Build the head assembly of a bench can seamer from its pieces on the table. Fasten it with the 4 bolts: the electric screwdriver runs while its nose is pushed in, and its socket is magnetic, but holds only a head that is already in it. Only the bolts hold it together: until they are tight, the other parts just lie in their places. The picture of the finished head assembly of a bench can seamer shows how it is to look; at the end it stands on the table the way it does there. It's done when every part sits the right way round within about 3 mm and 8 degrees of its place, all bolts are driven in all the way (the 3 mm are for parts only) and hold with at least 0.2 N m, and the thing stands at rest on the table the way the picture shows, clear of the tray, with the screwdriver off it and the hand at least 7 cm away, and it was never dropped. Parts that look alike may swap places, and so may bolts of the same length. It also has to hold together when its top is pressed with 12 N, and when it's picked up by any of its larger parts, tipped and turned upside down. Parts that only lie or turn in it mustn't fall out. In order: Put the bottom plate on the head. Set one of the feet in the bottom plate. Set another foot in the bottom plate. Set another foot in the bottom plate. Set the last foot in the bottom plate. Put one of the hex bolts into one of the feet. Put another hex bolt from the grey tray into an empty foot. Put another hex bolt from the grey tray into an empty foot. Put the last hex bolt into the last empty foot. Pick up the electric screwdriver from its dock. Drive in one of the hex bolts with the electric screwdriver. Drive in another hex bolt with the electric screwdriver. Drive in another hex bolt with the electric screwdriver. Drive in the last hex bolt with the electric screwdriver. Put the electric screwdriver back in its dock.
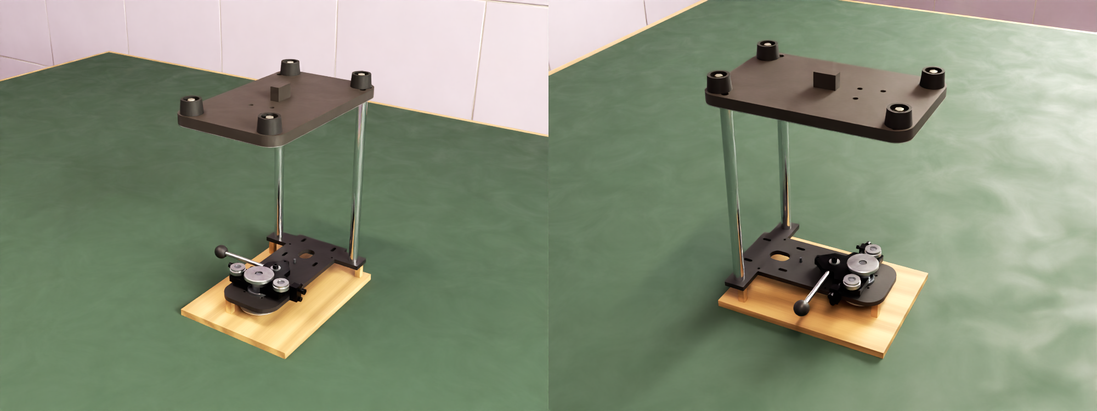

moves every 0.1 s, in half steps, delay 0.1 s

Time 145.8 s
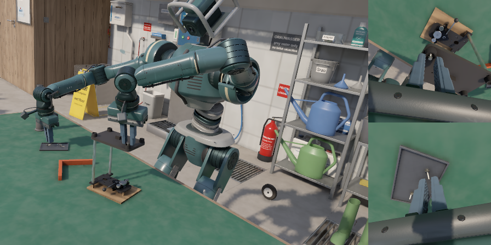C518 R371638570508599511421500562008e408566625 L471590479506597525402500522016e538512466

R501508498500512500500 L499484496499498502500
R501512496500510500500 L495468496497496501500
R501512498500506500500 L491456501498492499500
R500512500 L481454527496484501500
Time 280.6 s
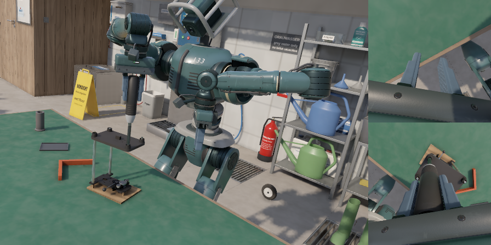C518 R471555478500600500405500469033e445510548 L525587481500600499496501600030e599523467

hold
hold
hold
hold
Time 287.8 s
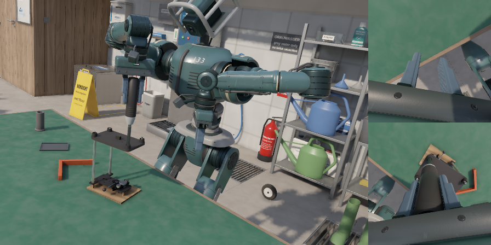C518 R471556478500600499405499469033e444513547 L525587481500600499496501600030e599522467

hold
hold
R498504499
R498496499
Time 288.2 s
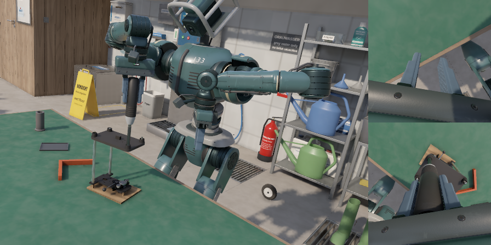C518 R471556478500600499405500469033e444513547 L525587481500600499496501600030e599522467

R500480500
R503466505
R515456532
R529464562e466484529
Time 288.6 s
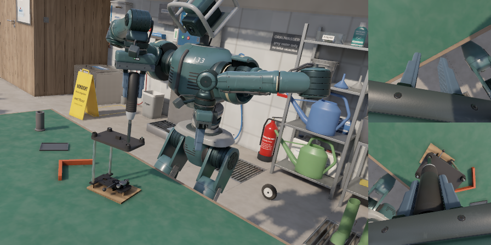C518 R471551479500600500405500469033e445512547 L525587481500600500496500600030e599522467

R529476568
R525486559
R521494547
R516498535
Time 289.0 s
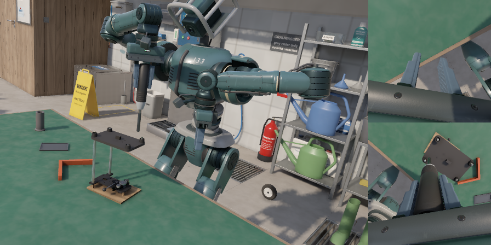C518 R477547492499600500405499469033e437509553 L525587481500600500496500600030e599523467

R512502523
R506506513
R502508507
R501508503
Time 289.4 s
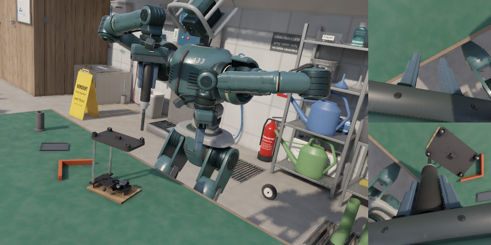C518 R479548496500600500405500469033e435508555 L525587481500600500496500600030e599523467

hold
hold
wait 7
R501500498
R499502496
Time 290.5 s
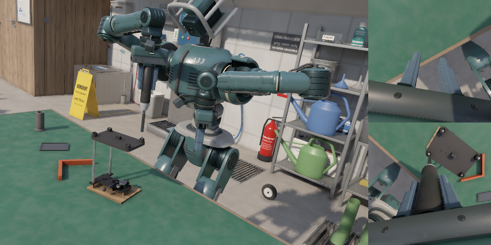C518 R479549496500600500405500469033e434509555 L525587481500600500496500600030e599523467

R501504492
R501506490
R503506490
R502506492
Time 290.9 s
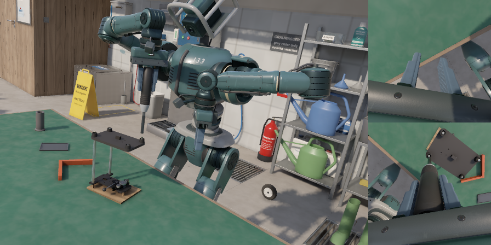C518 R479550495500600500405500469033e435510554 L525587481500600500496500600030e599523467

R501506496
R501506498
R500504500
R499502502
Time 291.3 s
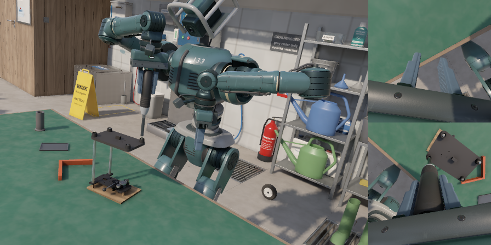C518 R479552494500600500405500469033e436510554 L525587481500600500496500600030e599523467

R499502502
hold
R500498500
hold
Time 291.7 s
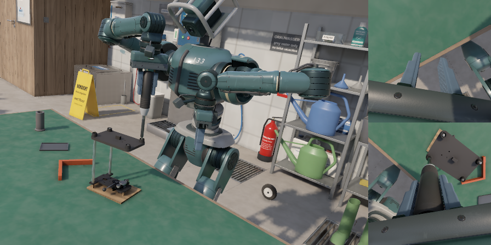C518 R479553494500600500405500469033e435511554 L525587481500600500496500600030e599523467

hold
hold
hold
hold
R502504501
